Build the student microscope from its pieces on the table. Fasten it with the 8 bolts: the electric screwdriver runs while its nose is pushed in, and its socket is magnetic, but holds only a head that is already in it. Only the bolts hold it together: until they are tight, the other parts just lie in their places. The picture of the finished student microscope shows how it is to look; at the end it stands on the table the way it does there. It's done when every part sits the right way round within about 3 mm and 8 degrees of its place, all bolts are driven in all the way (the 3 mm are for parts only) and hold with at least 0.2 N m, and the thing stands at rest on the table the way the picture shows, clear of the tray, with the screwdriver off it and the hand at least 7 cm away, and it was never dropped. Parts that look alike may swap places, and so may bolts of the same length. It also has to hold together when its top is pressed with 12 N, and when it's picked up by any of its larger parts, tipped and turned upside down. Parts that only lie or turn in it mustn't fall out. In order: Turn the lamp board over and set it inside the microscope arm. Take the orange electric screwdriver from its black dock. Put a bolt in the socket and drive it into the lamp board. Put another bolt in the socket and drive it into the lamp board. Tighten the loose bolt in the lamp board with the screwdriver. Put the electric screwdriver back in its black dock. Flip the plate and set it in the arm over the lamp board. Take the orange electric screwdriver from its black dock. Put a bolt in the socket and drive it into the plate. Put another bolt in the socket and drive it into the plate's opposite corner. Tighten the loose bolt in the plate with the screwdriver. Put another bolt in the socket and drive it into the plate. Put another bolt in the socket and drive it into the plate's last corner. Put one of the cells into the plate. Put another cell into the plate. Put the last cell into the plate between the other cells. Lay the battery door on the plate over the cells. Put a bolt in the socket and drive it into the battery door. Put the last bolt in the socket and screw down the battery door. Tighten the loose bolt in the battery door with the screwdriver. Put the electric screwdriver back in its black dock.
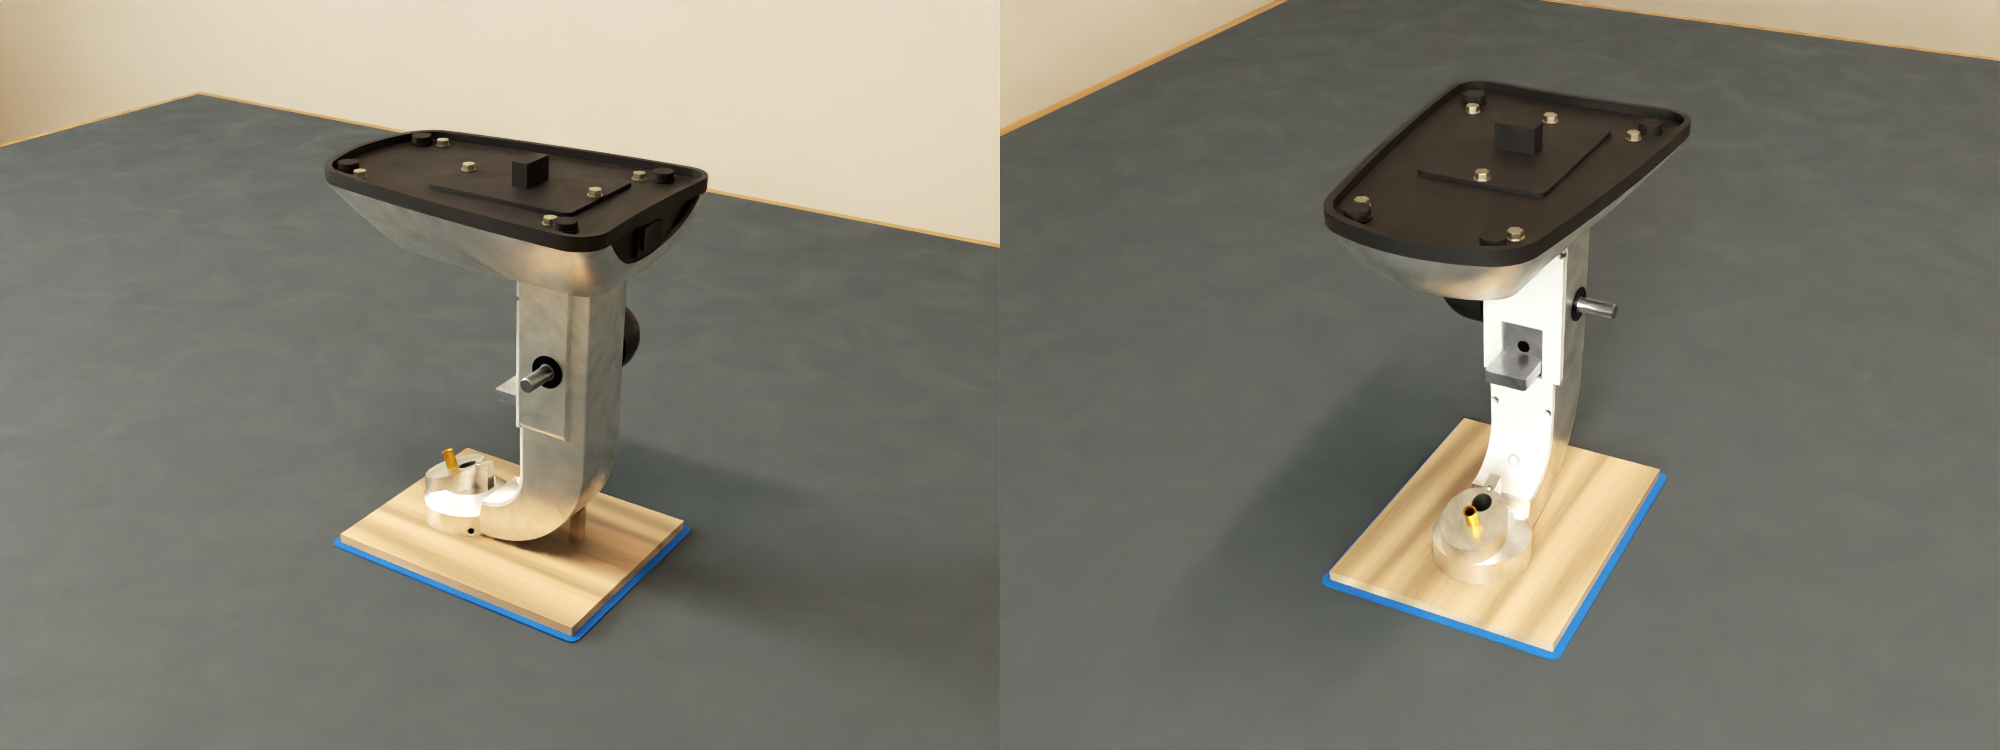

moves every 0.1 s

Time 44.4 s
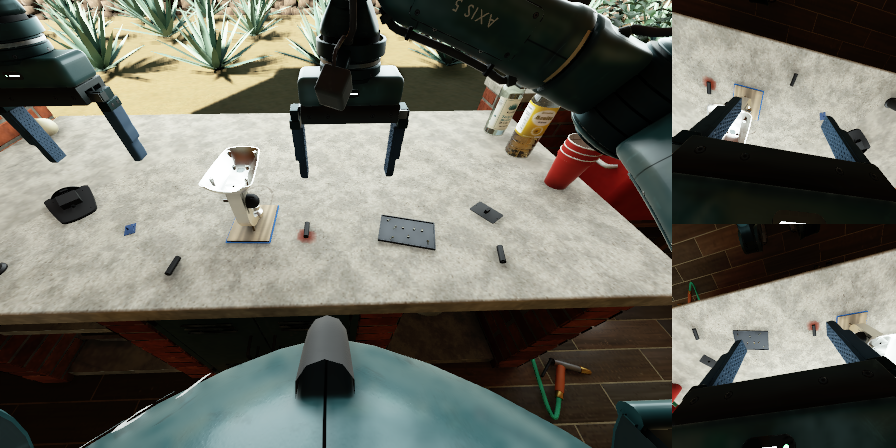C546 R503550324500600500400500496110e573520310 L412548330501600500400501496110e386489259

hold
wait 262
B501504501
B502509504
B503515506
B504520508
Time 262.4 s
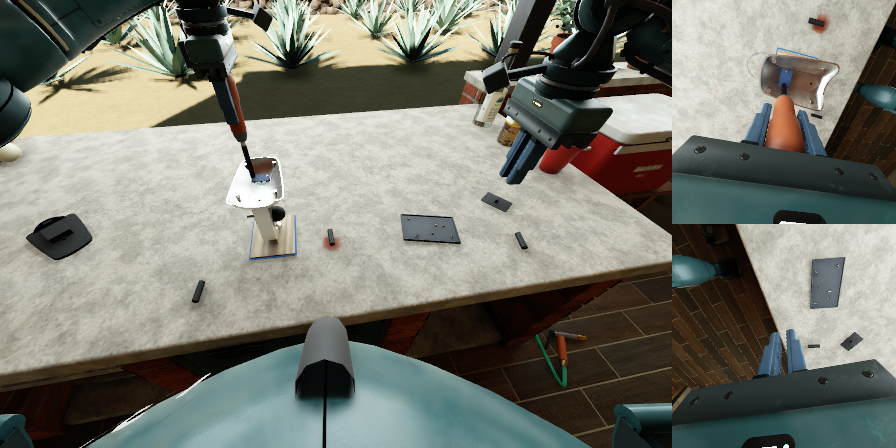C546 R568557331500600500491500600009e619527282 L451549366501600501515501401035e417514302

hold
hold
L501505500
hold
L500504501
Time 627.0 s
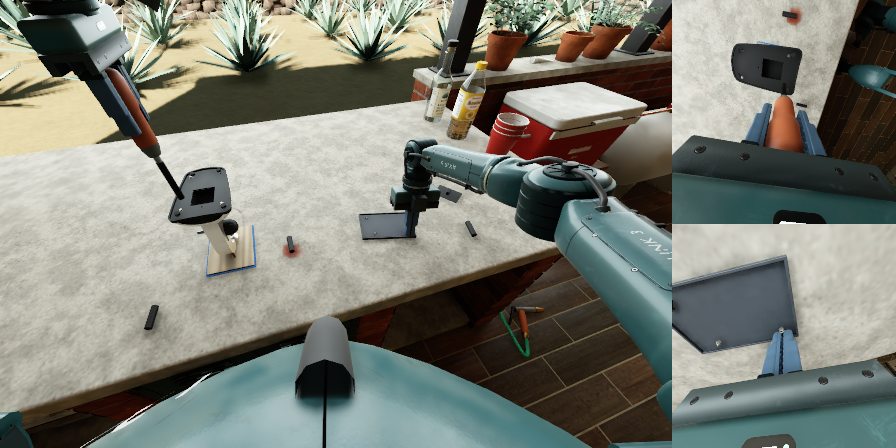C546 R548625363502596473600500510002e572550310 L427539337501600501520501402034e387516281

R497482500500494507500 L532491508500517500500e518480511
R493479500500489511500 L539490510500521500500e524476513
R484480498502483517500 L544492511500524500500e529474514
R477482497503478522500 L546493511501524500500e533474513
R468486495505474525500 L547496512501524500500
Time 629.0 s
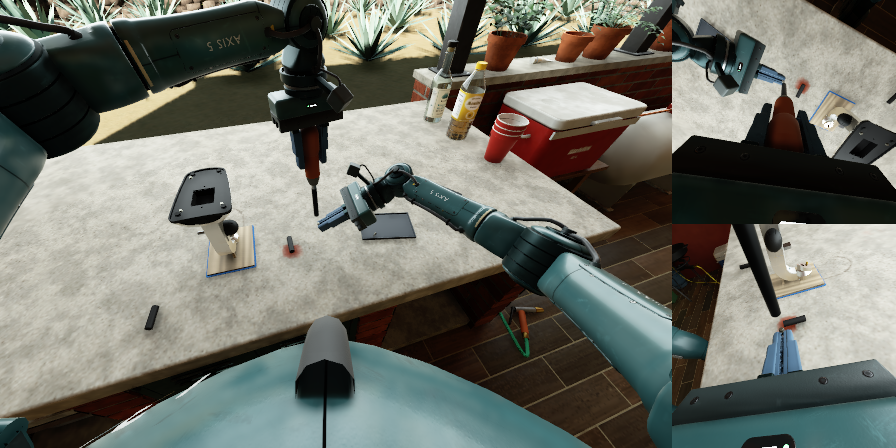C546 R489610353415549480477500597002e575571301 L487565353501600499412501453034e429517305

hold
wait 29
L500501500
L500503499
L500505499
L500505499
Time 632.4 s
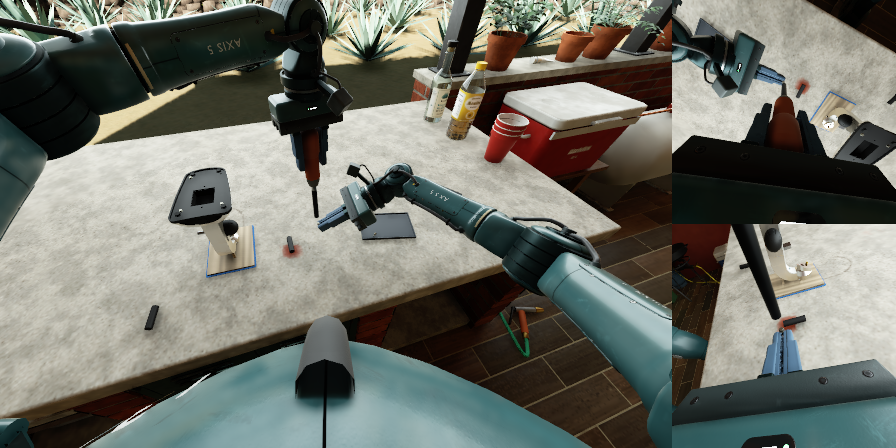C546 R489610353415549480477501597002e575571301 L487567353501600499412501453034e429518305

L500505500
L500505499
L499505499500500499500
L499505499
L500504500
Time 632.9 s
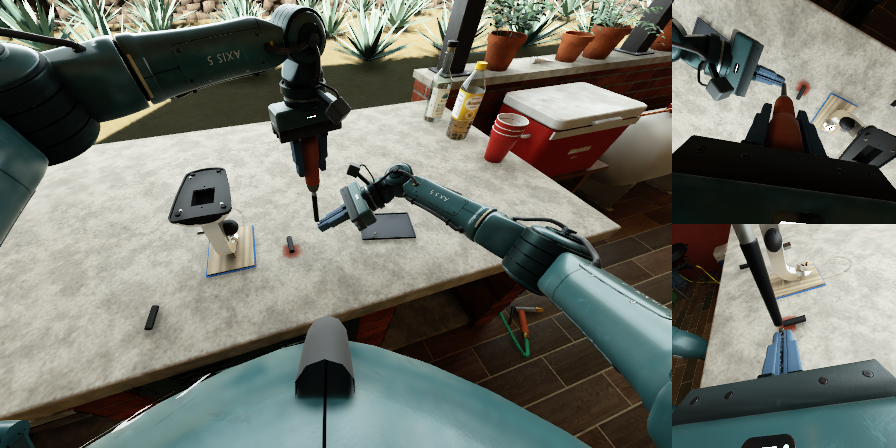C546 R489610353415549480477501597002e575571301 L487570353502600499412502453034e428520306

R500499500 L501502500
L501501500
L500501500
L500502500
L500502500
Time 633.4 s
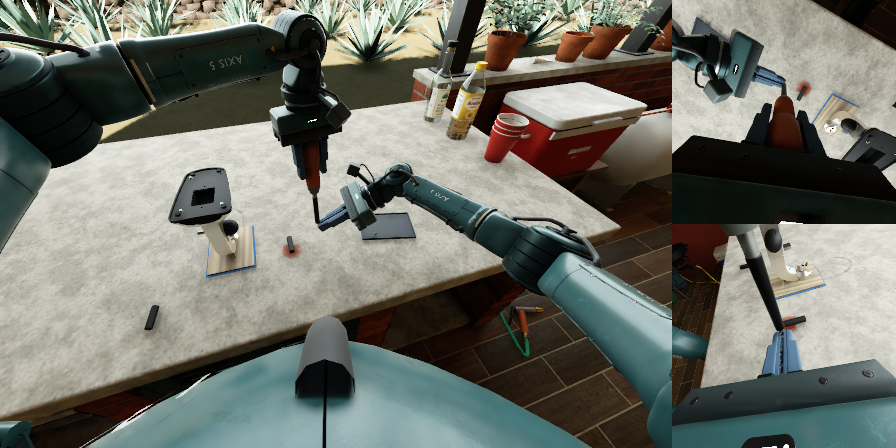C546 R489610353415549480477501597002e575571301 L487571353502600499412502453034e428520306

hold
L500501500
L500501500
L500499500
hold
hold
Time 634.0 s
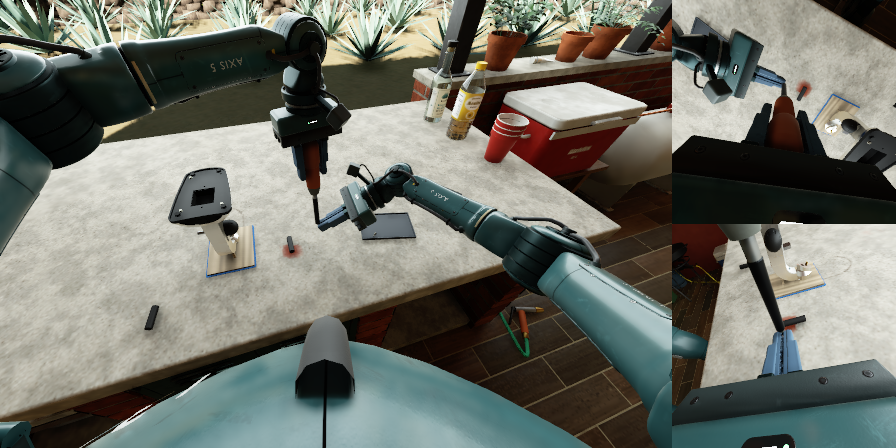C546 R489610353415549480477501597002e575571301 L487572353502600499412502453034e428521306

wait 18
L500499500500499500500
L500499500500495500500
L500500500500490500500
L500500500500487500500
L501500500500487500500
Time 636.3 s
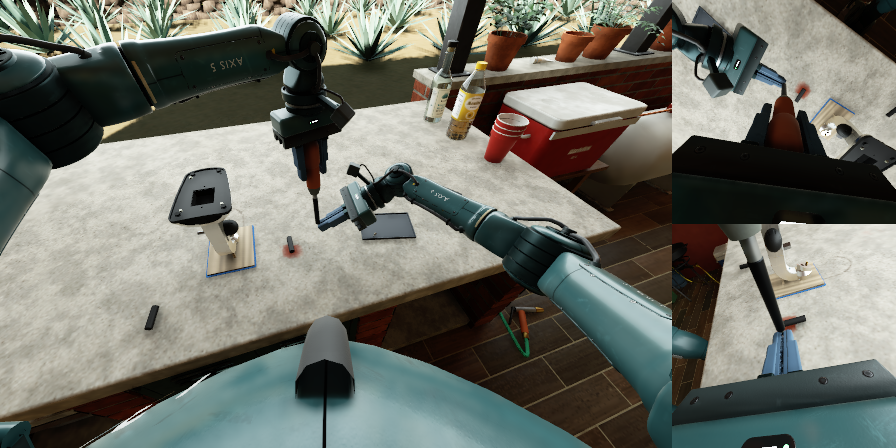C546 R489610353416549480477501597002e575571301 L487572353502600499418501443034e428520306

L501500501500487500500
L501500501500486500500
L501500501500486500500
L500500501500487500500
L498500499501487499500
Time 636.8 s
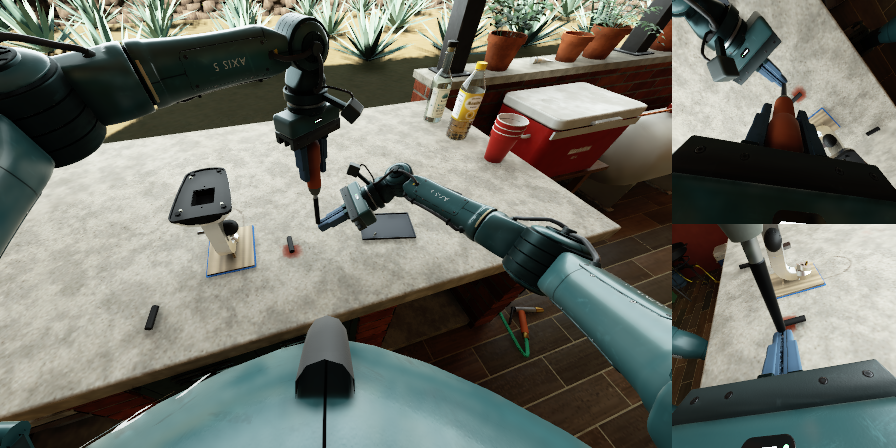C546 R489610353416550480477501597002e575571301 L488572353502600499433500426034e429520306

L498500499501487499500
L500500500500487500500
L502500500500487501500
L501500499501486500500
L501499500501487500500
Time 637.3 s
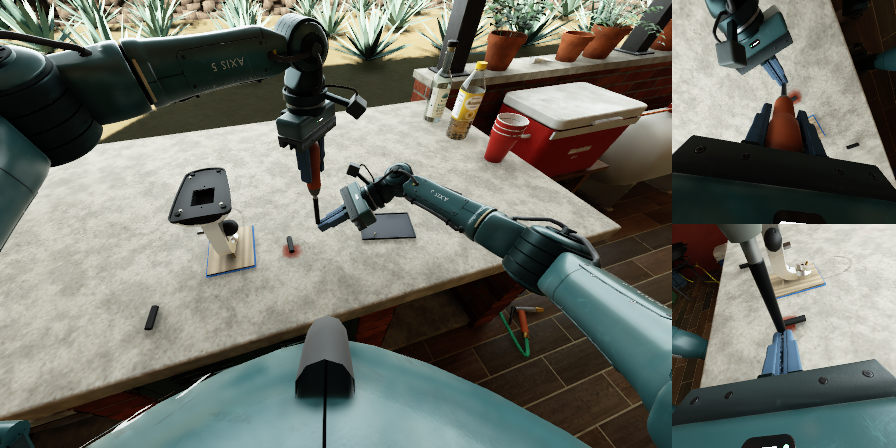C546 R489610352416550480477501597002e574571301 L487572353502600500452501412034e428520305

L500499501500487500500
L501500501500487500500
L500500500501486499500
L499499499501486499500
L500499499501487500500
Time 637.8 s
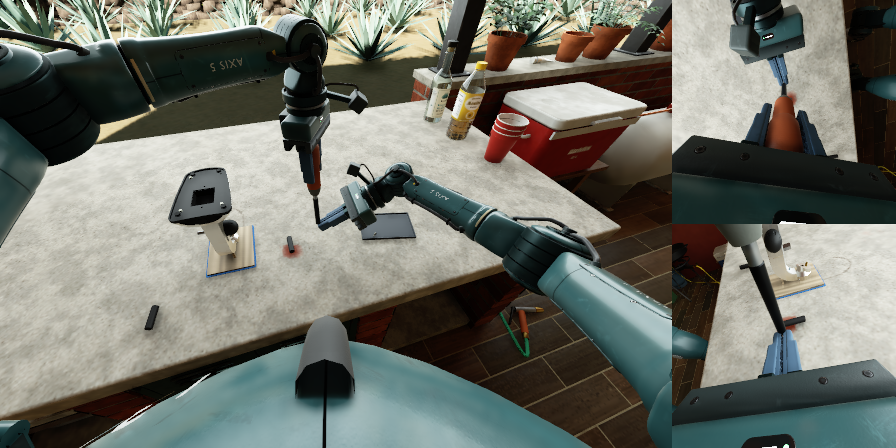C546 R489609353415549480477501597001e575570301 L487572353502600500477501403034e428519305

L501499501500487500500
L501500501500487500500
L501500500501487500500
L500500500501487500500
L500500500501486500500
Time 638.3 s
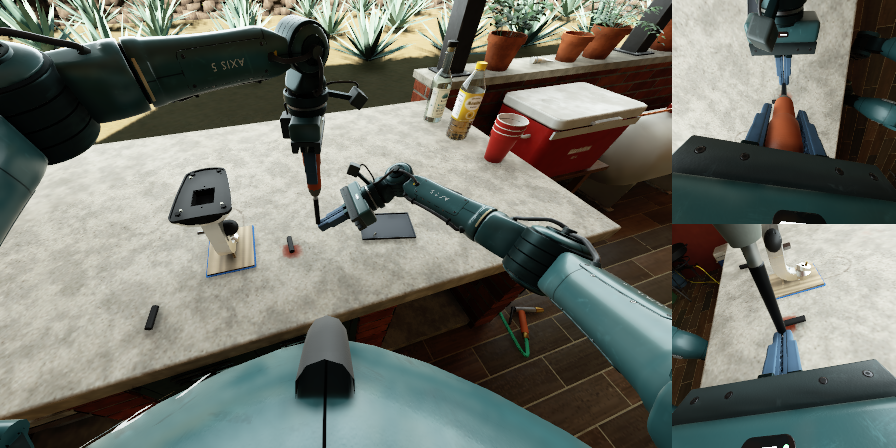C546 R489610353415549480477501597002e575571301 L487572353501600501500501400034e428519306

L500501500501486500500
L500501500501487500500
L500500500501492500500
hold
hold
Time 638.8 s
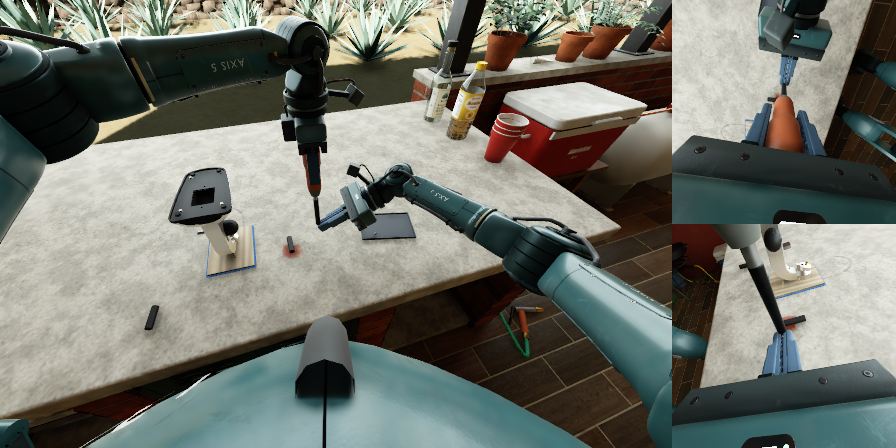C546 R489610353416550480477501597001e575571301 L487572353501600501518501402034e428519305

hold
Le498518502
hold
hold
hold
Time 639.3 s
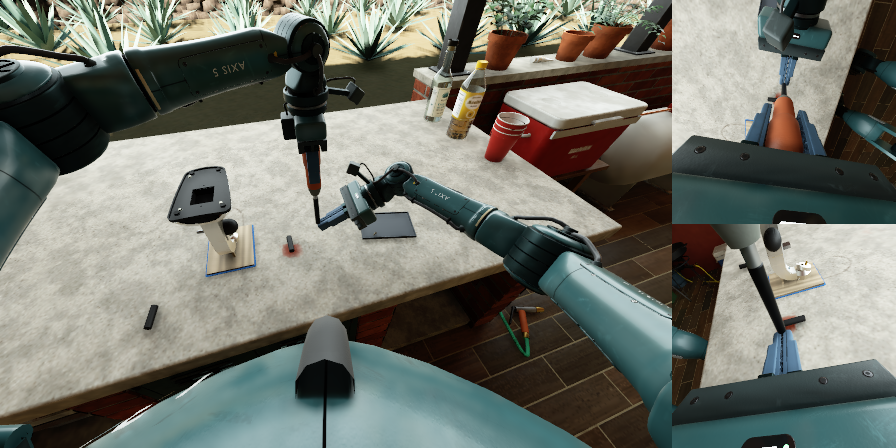C546 R489609353416550480477501597001e575570301 L487572353501600501518501402034e428523306

hold
hold
hold
hold
hold
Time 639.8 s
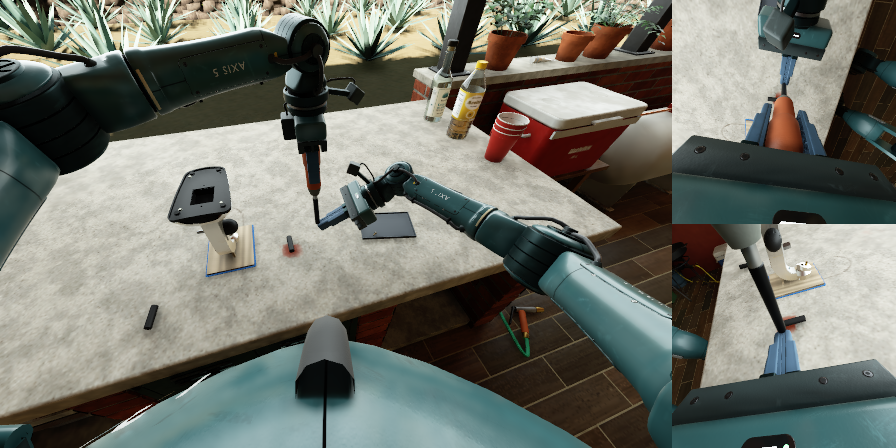C546 R489609353416550480477501597000e575570301 L487572353501600501518501402034e428523306

hold
L500500501501500499500
hold
hold
hold
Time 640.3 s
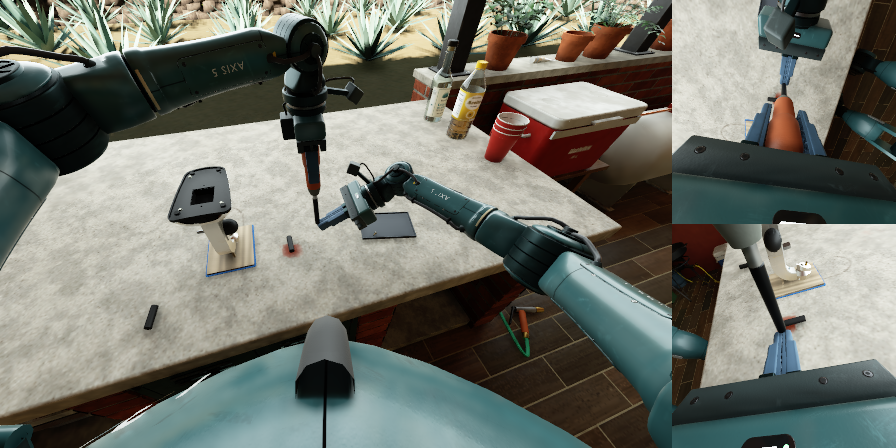C546 R489609353416550480477501597000e575570301 L487572353501600501518500402034e428523306

hold
hold
L501500501501503500500
L501500500501508500500
L499500500501513499500
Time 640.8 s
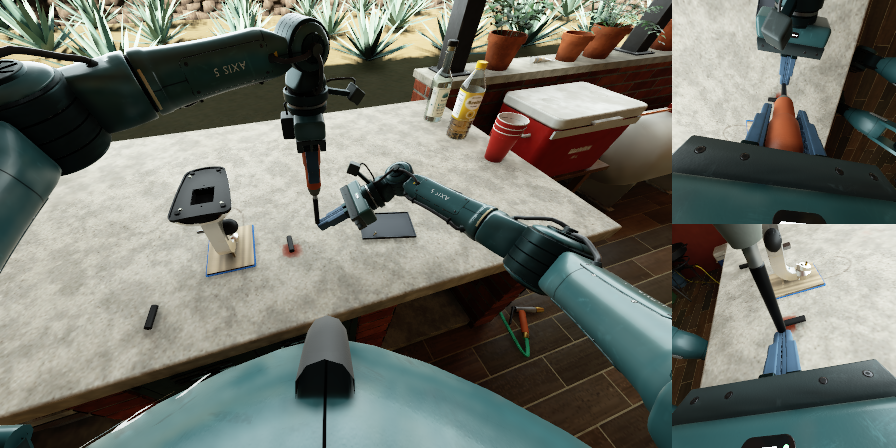C546 R489609353415550480477501597000e575570301 L487572353501600500515500401034e428523306

L500500501501515499500
L499499501501515499500
L501500501501514500500
L501499501501514500500
L500500500501514500500
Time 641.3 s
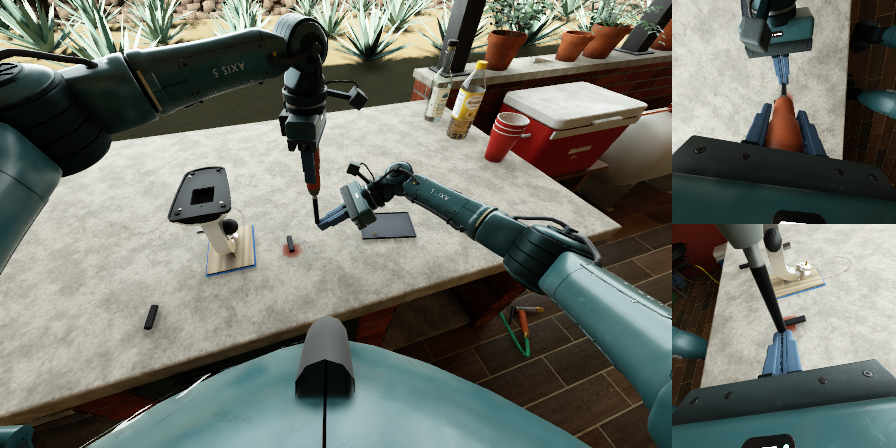C546 R489609353416550480477501597001e575570301 L487572353501600500489500401034e428523306

L500499500501514499500
L500500500501514499500
L501500500501515499500
L500500500501515499500
L500499501500515499500
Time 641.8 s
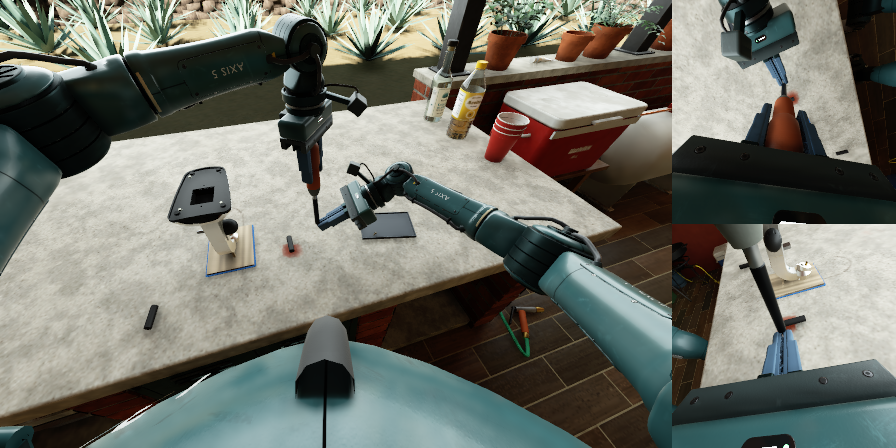C546 R489609353416550480477501597002e575570301 L487572353502600500461501408034e428524306

L501499501500514500500
L501500500501514500500
L501500500501514500500
L499500501500514499500
L499499501500514499500
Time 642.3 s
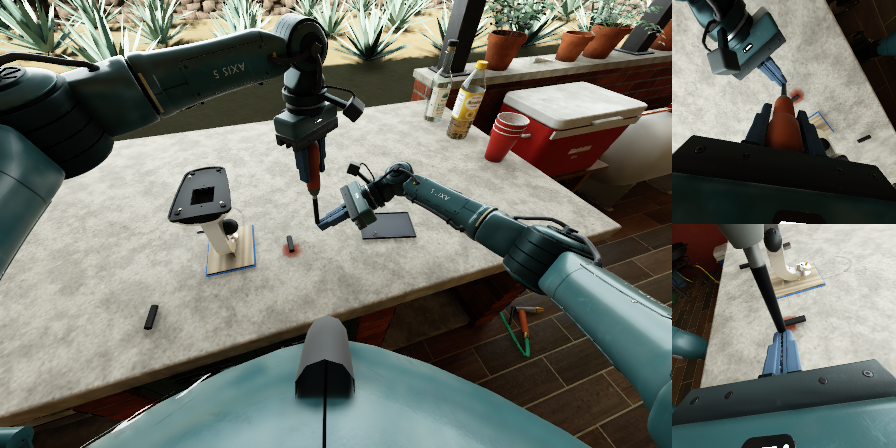C546 R489609353416550480477501597001e575570301 L487572353502600499439501421034e428524306

L500500499501515499500
L501500499501515500500
L501500500500511500500
L501500500500505500500
hold
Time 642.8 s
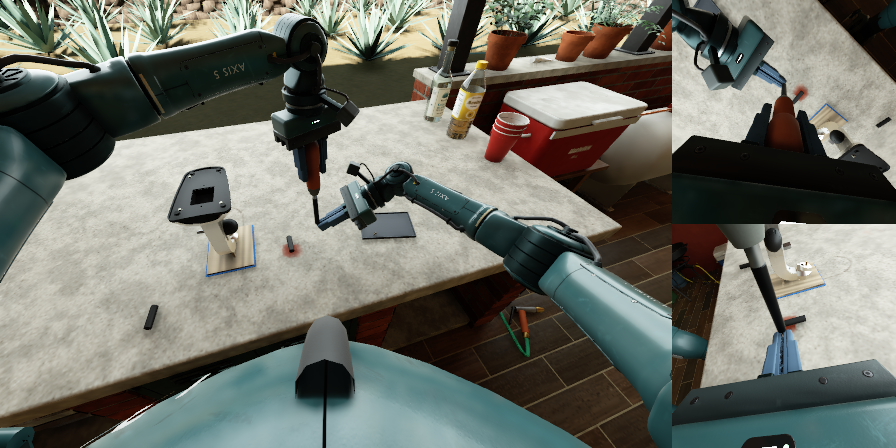C546 R489609353416550480477501597002e575570301 L487572353502600499424501435034e428524306

hold
L500499500500500499500
R500499500 Le500505501
L500500500
hold
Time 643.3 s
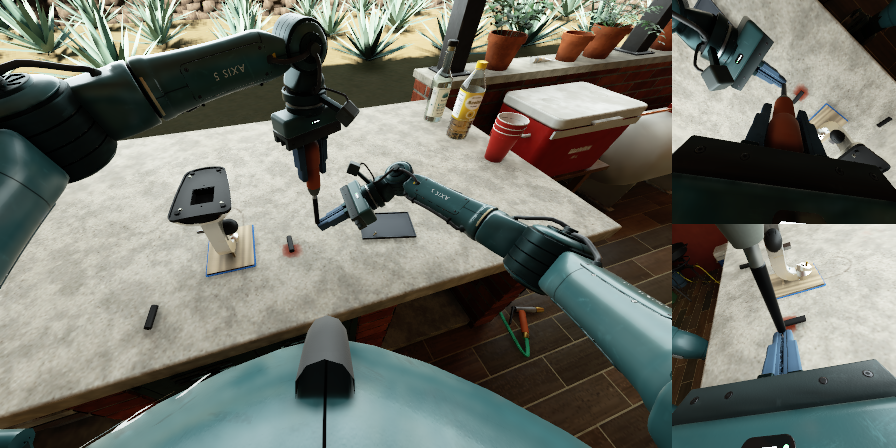C546 R489609353416550480477501597002e575570301 L487572353502600500424501435034e428526306

hold
L500500500
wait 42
R500499500500500501514
R500500500500500500508
hold
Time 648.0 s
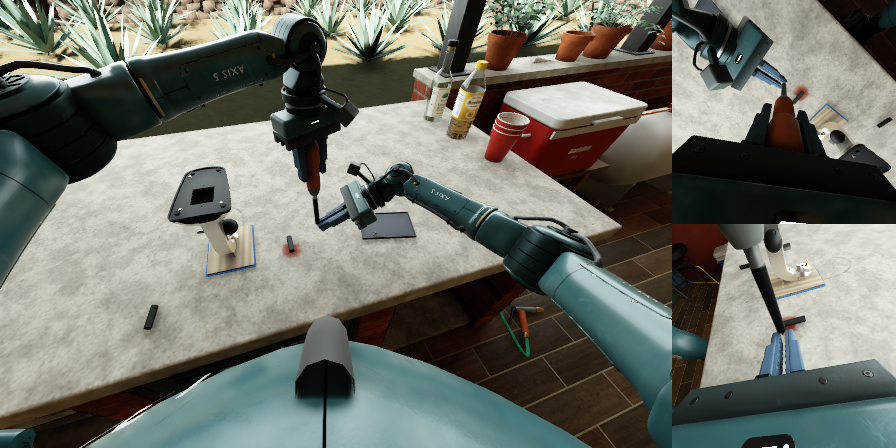C546 R489609353415549480477500597006e575570301 L487572353502600499424501435034e428526306

hold
hold
R501500500 L500498500
R502500500 L500497500
R506499501 L500493500500499500500
R511498502500500499500 L499489500500498500500
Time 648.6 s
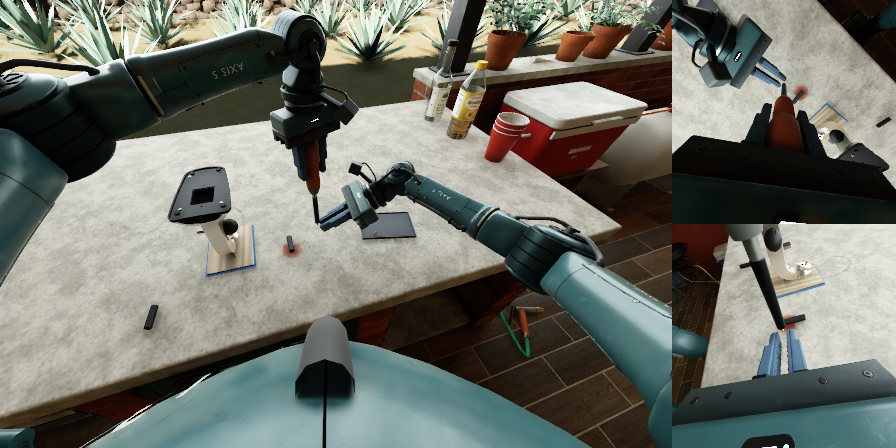C546 R490609353416550480477501597010e575570301 L487571353502600500424501434034e428525306

R518495501501500497500 L497485501500493500500
R524492500501500495500 L494482503500486500500
R530487499502500491500 L491481503500478500500
R535482498503500488500 L488482503500471500500
R538476496503500486500 L485484504499464501500
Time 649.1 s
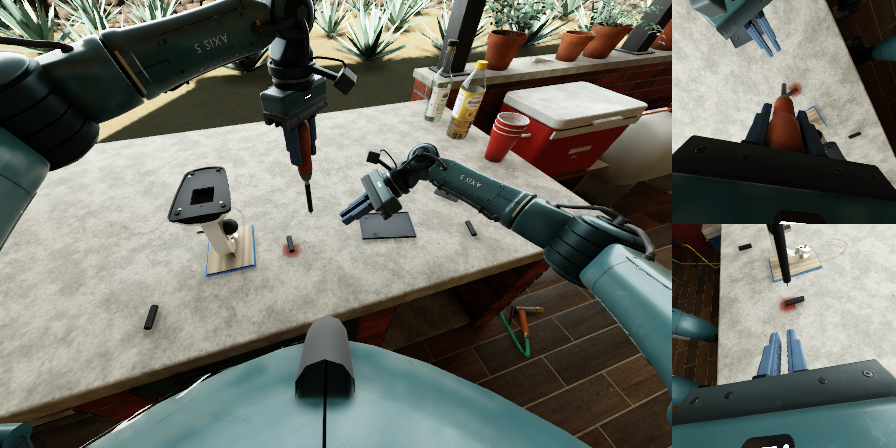C546 R503603353422560482477500597010e586564300 L484563354502600500447501415034e427521305

R540473493503500484500 L482485505499459501500
R541470492504500482500 L482487505500457501500
R541471492504499482500 L480488506500457500500
R541471492503499482500 L481488505500456500500
R540472492503500482500 L481488505500456501500
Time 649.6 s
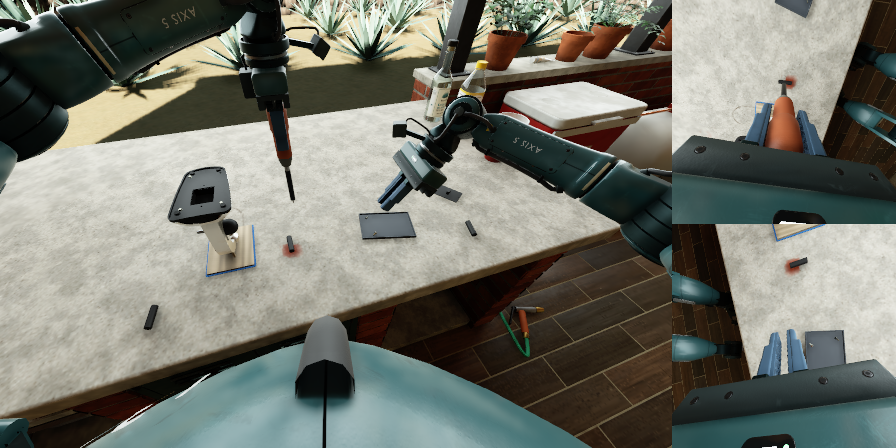C546 R526587349447584487477500597010e601549298 L473556357501600500528500404034e422518304

R540471492504500482500 L482487504500456501500
R542470492504500482500 L480487505500456500500
R542470494504500482500e512471493 L479488505500456500500
R541469495503500482500 L481489506500456501500
R540469495503499482500 L482488506500456501500
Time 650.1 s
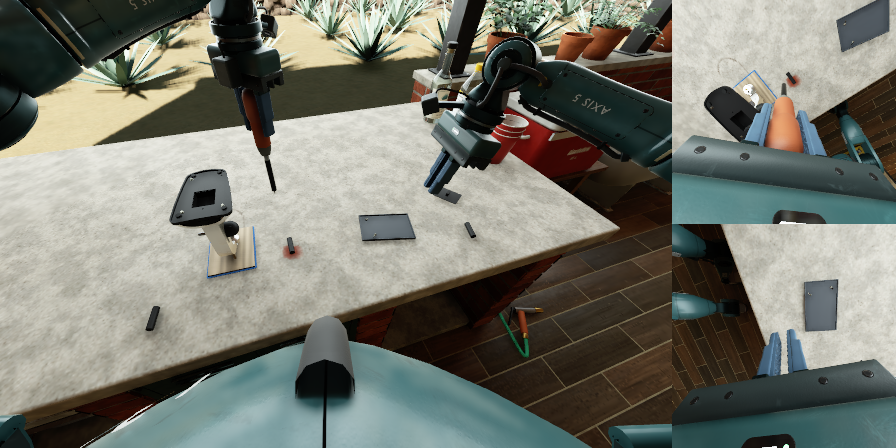C546 R547573346476597494478500598010e608536294 L463552360500600500588500452034e418515302

R539471494503499483500 L482489506500456501500
R535473494503500485500 L482487507500456501500
R529477495503500487500 L482487506500456501500
R521483496502500490500 L482487506500456501500
R514489497501500494500 L481488506500456501500
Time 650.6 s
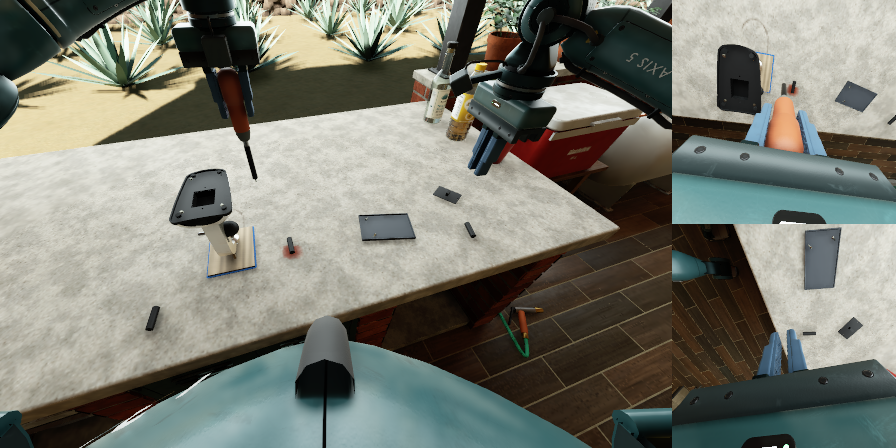C546 R562562344498600500478500597010e612528291 L453546363499600499596502529034e418511301

R508494498500500497500 L481488506500456501500
L481488504501456501500
R501500500 L482488504501456501500
L480489504501456500500
L480488506500456500500
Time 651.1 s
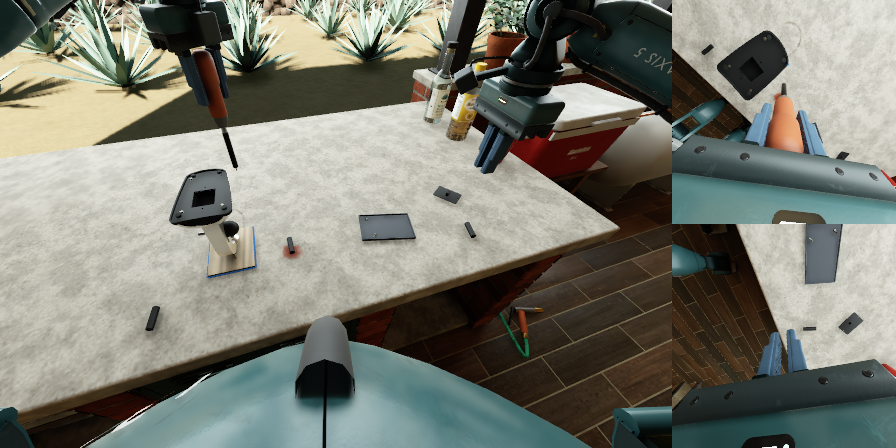C546 R564561343500600500478500597010e612527290 L443540365499600499546502589034e417508300

L481488505500456501500
L483490504500459501500
L485493503501464501500
L487496503501470501500
L490498503500477501500
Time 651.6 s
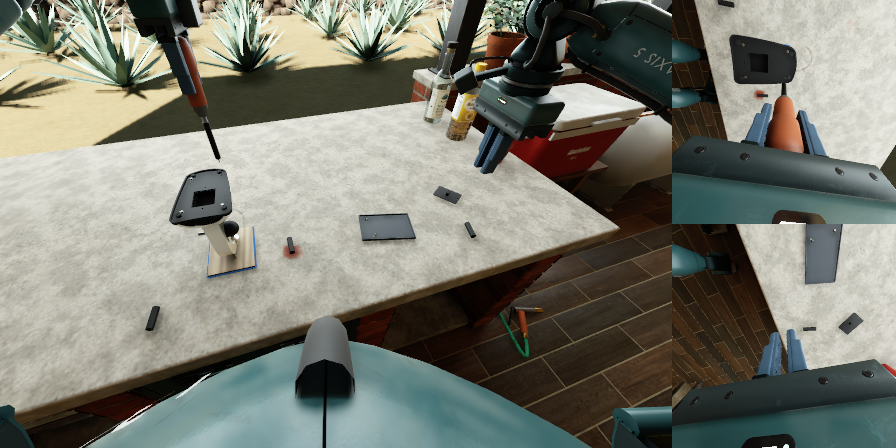C546 R564561343500600500478500597010e612527290 L435537367498600498483502599034e419506299

L493500502500485500500
L497502501500492500500
L499502500500497500500
L500500500
hold
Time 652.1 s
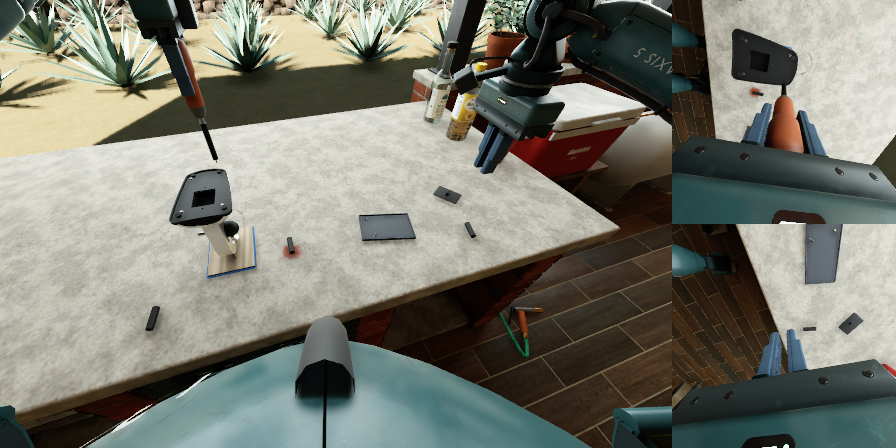C546 R564561343500600500478500597010e612527290 L434537368499600498472502596034e419507300

L500499500
hold
hold
hold
hold
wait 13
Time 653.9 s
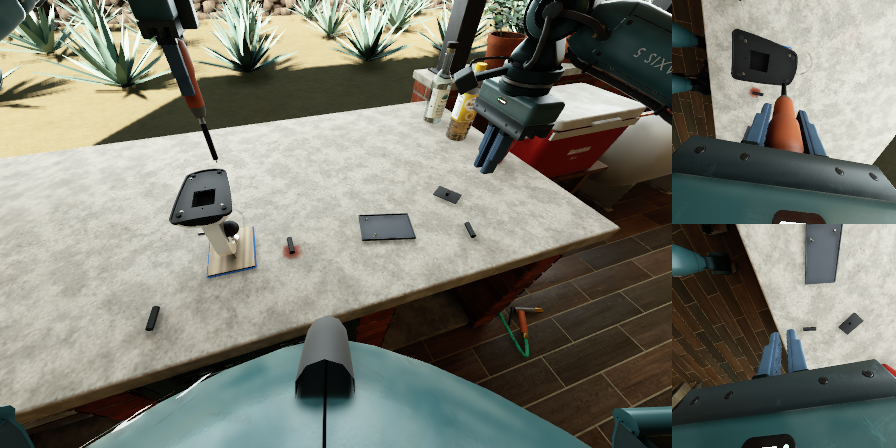C546 R564561343500600500478500597010e612527290 L434537368499600498473502596034e419507300

L500500499
L500502499
L500504500
L500505500
L500505500
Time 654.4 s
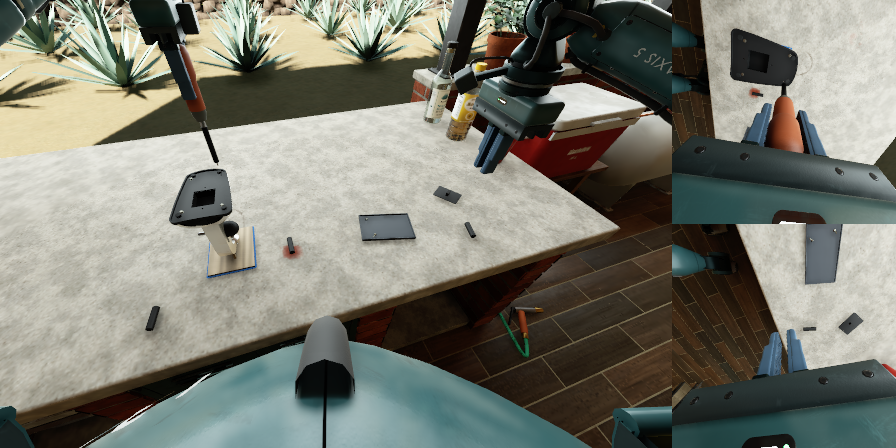C546 R564561343500600500478500597010e612527290 L434539368498600498473502596034e418508299

L500505500
L500505500
L500505498501499500500
L500505497
L500505498
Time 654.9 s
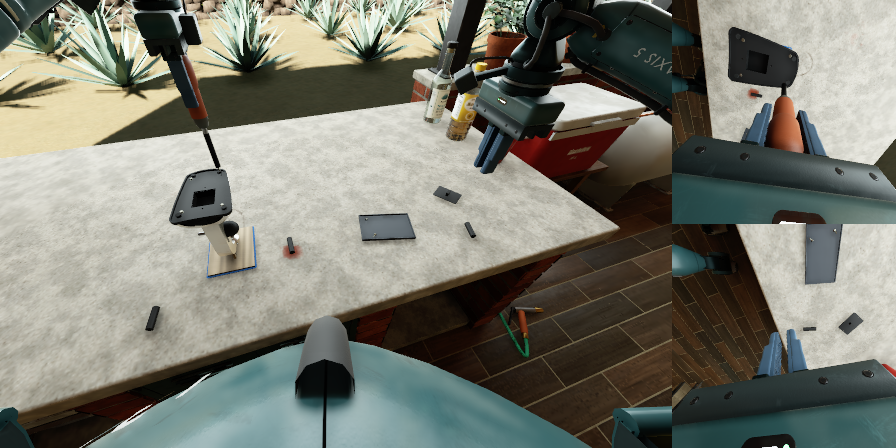C546 R564561343500600500478500597010e612527290 L434543367498600499472501596034e415509299

L500504499
L500503500
L500502500
L500502500
hold
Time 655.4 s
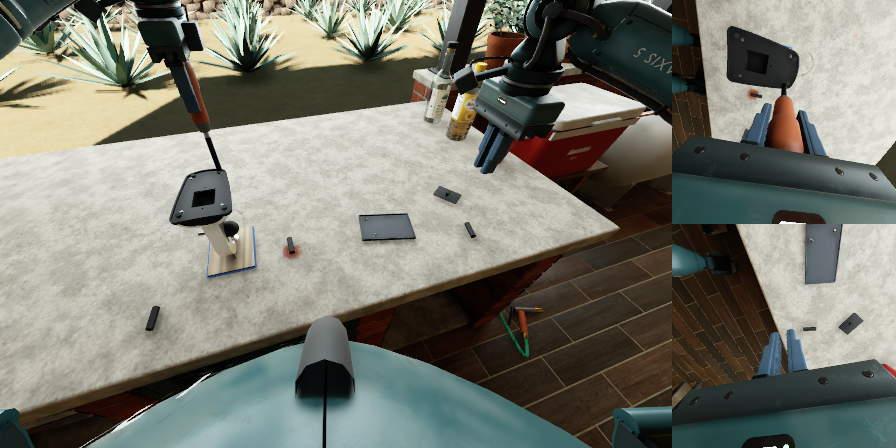C546 R564561343500600500478500597010e612527290 L434544367499600499472501596034e414510299

L500501499
L500501499
L500502500
L500501500
L500501500
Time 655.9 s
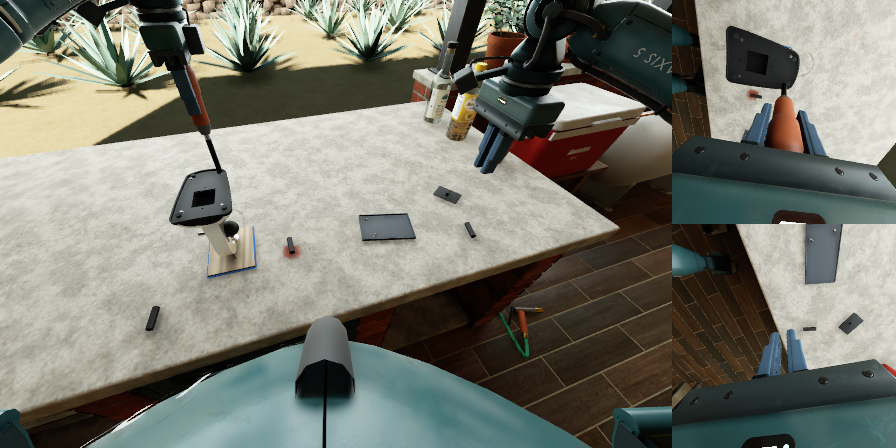C546 R564561343500600500478500597010e612527290 L434545367499600498472501596034e413511299

L500501499
L500502500
hold
L500501500
L500501499
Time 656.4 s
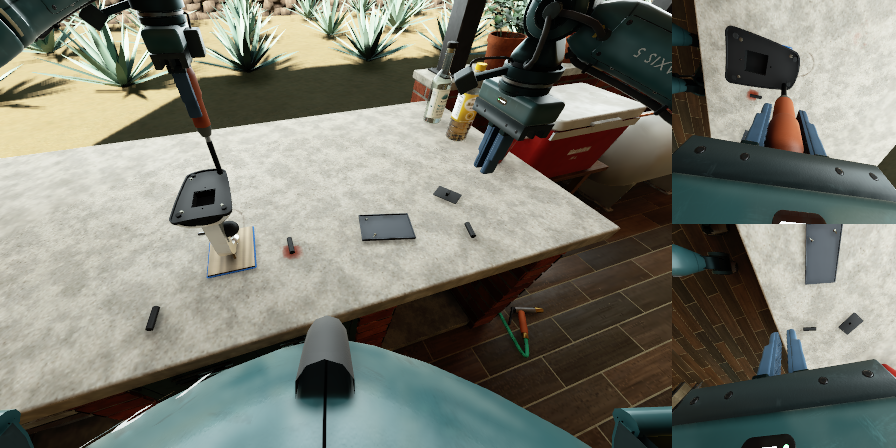C546 R564561343500600500478500597010e612527290 L434547367499600498472501596034e413511299

L500502500
L500499500
hold
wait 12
L500500500
L500502500
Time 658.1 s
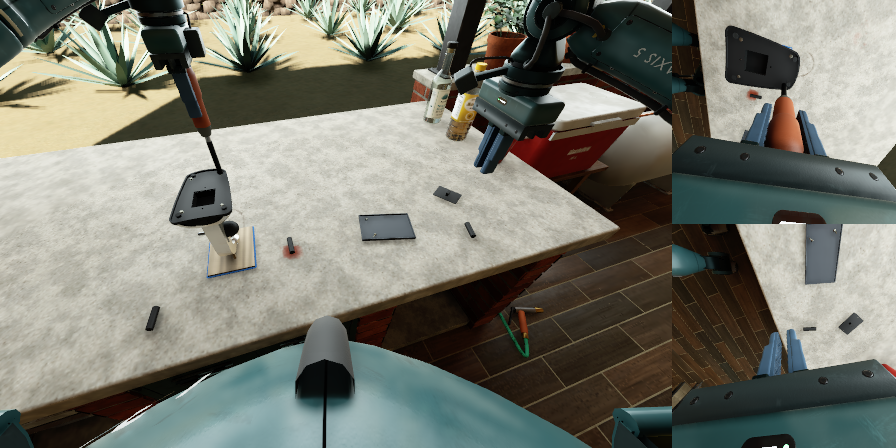C546 R564561343500600500478500597010e612527290 L434547367499600498472501596034e413511299

L500504500
L500505500
hold
L500504500
hold
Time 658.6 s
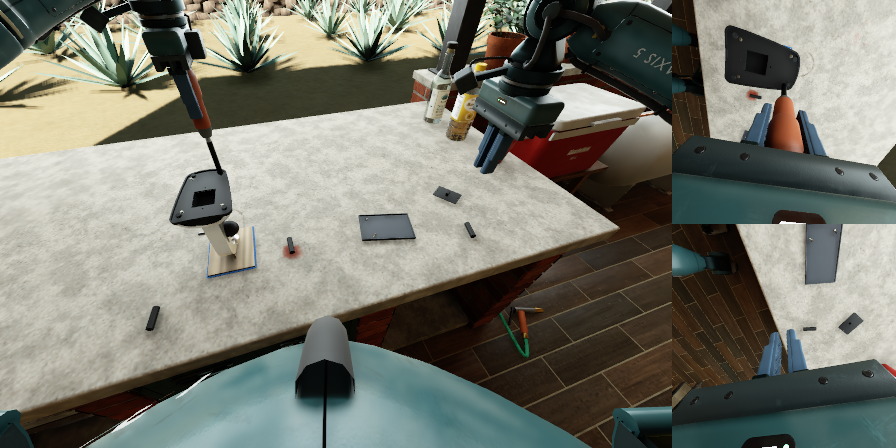C546 R564561343500600500478500597010e612527290 L434547367498600499472501596034e412512299

hold
hold
L500504500
hold
hold
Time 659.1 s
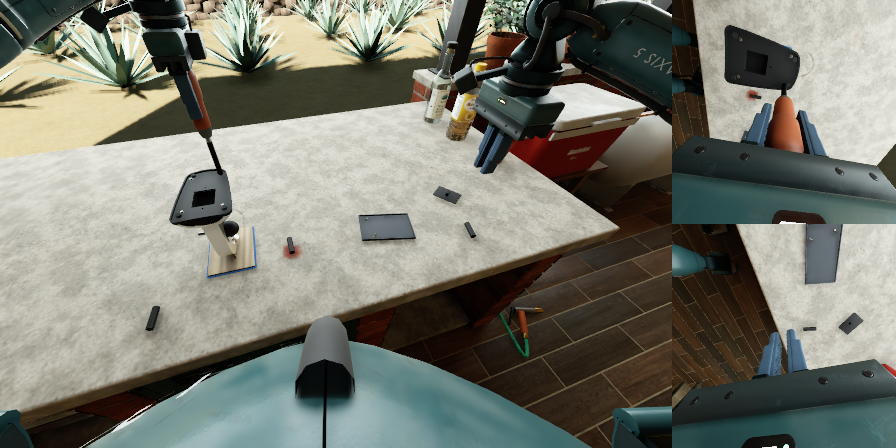C546 R564561343500600500478500597010e612527290 L434547367498600499472500596034e412512299

hold
hold
L500505501
hold
L500504500
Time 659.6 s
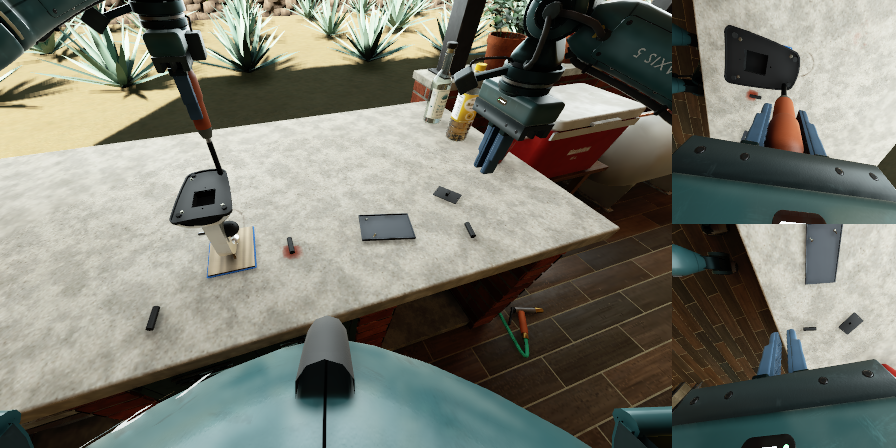C546 R564561343500600500478500597010e612527290 L434547367498600499472501596034e412512299

hold
L500504500
hold
hold
hold
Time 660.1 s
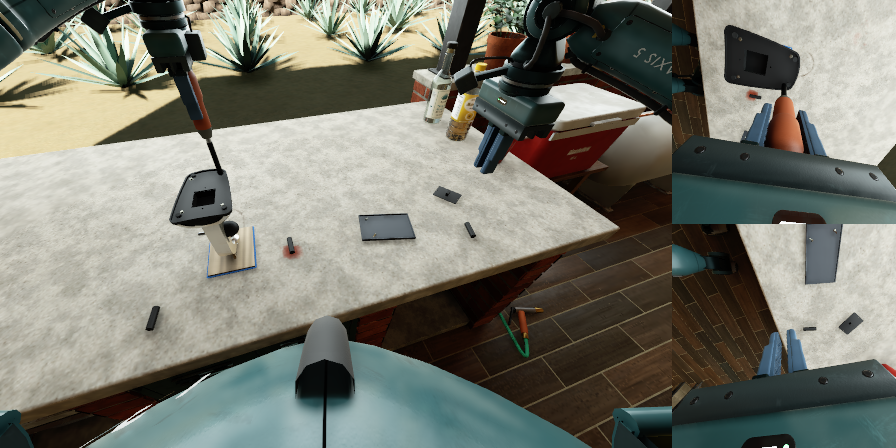C546 R564561343500600500478500597010e612527290 L434547367498600499472501596034e412512299

hold
L500505500
hold
hold
hold
